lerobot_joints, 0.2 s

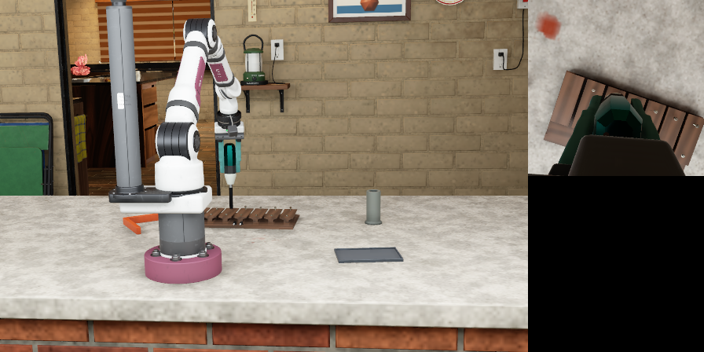R joints 6 35 92 -3 43 -33, 507 -30 145, 29 5 -96, 18 -98 0, 33. Camera -1460 -347 487, 98 11 -18, 11 -99 -2
{"j1.pos": 5.7, "j2.pos": 34.5, "j3.pos": 91.9, "j4.pos": -3.2, "j5.pos": 43.1, "j6.pos": -32.7, "grip.pos": 42}

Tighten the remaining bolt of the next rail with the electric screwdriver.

{"j1.pos": 6.0, "j2.pos": 34.5, "j3.pos": 93.1, "j4.pos": -1.4, "j5.pos": 41.3, "j6.pos": -33.6, "grip.pos": 0}
